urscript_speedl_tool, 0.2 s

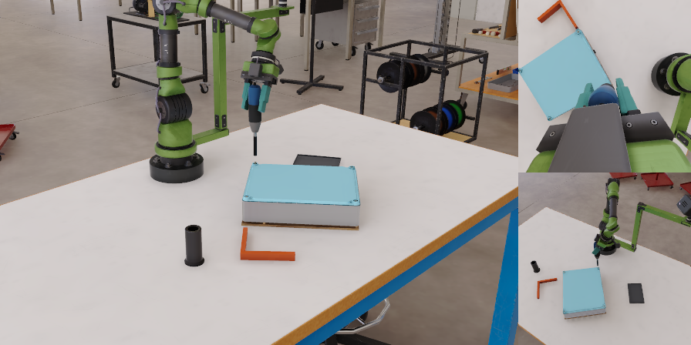R -14 543 1765, -19 89 -41, -91 0 42, 41. Camera 803, 0 39 92, 100 0 0

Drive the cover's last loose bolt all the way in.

speedl(in_tool([0.000, 0.000, 0.000, 0.00, 0.00, 0.00]), a=5)
rq_move(251)
